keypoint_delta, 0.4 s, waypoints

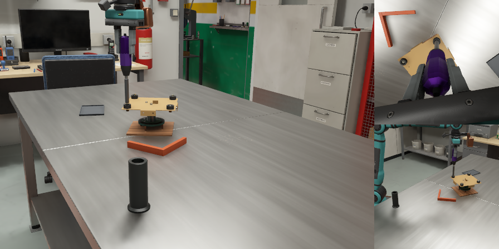R -190 117 1171, 0 100 0, -94 0 34, 33. Base. Camera 398, 1 29 96, 100 -2 0

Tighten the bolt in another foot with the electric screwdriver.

R500505500491500503510500496 B500500500
